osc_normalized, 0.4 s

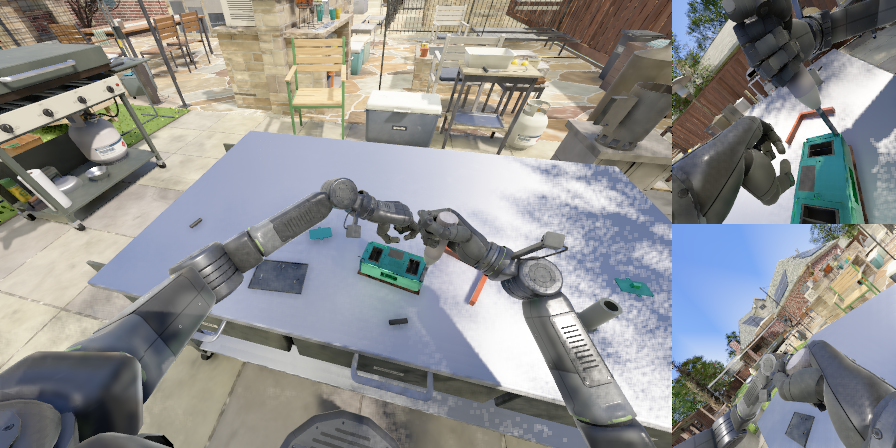R 462 -43 251, -29 95 7, 95 28 16, 0, tips 36 64 103, 19 35 73, 6 33 72, -9 28 69, -21 27 69. L 555 -42 106, 8 -33 -94, -25 91 -34, 1, tips 18 -35 106, 19 -59 108, 6 -43 74, -10 -40 66, -22 -39 59. Base. Head 14 42. Camera 105 19 598, 68 17 -71, 23 -97 -2

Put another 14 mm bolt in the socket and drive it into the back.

[0.004, -0.006, -0.005, 0.000, 0.000, 0.000, 1.00, 0.000, 0.000, 0.000, 0.000, 0.000, 0.000, 0.000, 0.000, 0.000, 0.000, 0.000, 0.000, 0.000, 0.000, 0.000, 0.000, 0.000, 0.000, 0.000, 0.000, 0.000, 0.98, 0.000, 0.000, 0.000, 0.000, 0.000, 0.000, 0.000, 0.000, 0.000, 0.000, 0.000, 0.000, 0.000, 0.000, 0.000, 0.000, 0.000, 0.000, 0.000, 0.000]
